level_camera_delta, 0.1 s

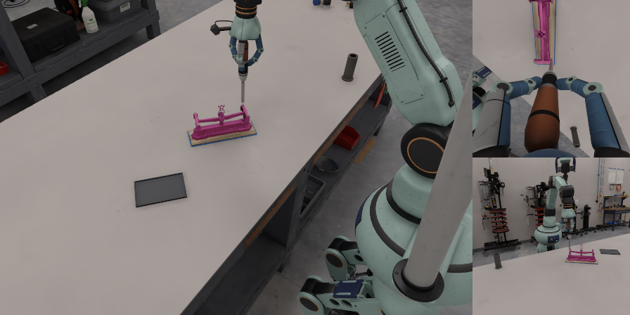R 20 596 966, -3 100 -6, 25 6 97, 22, tips 0 -25 144, 15 8 142, -14 7 142. Base. Camera 836, 0 73 69, 100 1 0

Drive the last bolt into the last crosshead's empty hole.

R500498499500500500485t500529484i481484485m520483484 B500500500
